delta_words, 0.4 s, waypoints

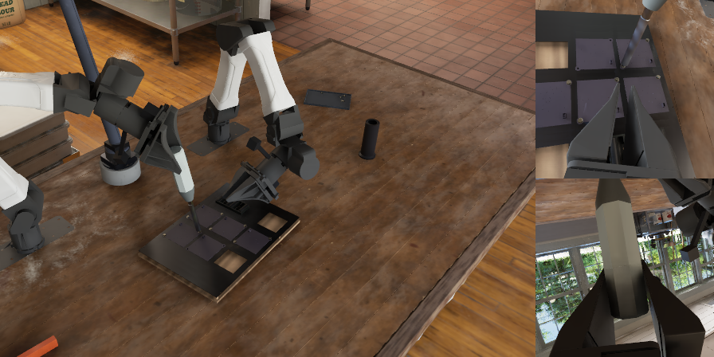R -158 675 935, 87 46 -17, 22 -5 97, 34. L -60 796 987, -67 50 -54, -63 -1 77, 12. Camera 883, 2 60 80, 100 -4 0

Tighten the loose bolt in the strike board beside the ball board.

R down 2 tipaway 0 close 10 L right 0 tipaway 0
